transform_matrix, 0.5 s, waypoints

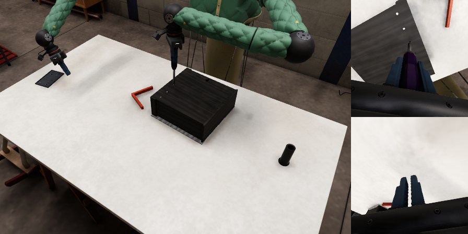R 810 -548 856, -2 44 -90, -64 -69 -33, 8. L 626 46 1058, 0 0 -100, -68 -74 0, 27. Base. Camera 1524 628 1758, -59 -38 -71, -54 84 0
right matrix: 0.766 -0.643 -0.025 0.810 -0.568 -0.693 0.444 -0.548 -0.302 -0.326 -0.896 0.856; gripper: 0.008
left matrix: 0.735 -0.678 0.003 0.626 -0.678 -0.735 -0.001 0.046 0.003 -0.002 -1.000 1.058; gripper: 0.027
base: 0.000 0.000 0.000

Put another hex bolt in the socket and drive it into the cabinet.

right matrix: 0.326 -0.945 -0.037 0.842 -0.905 -0.323 0.278 -0.628 -0.275 -0.058 -0.960 0.834; gripper: 0.009
left matrix: 0.735 -0.678 0.002 0.626 -0.678 -0.735 0.000 0.045 0.002 -0.001 -1.000 1.059; gripper: 0.018
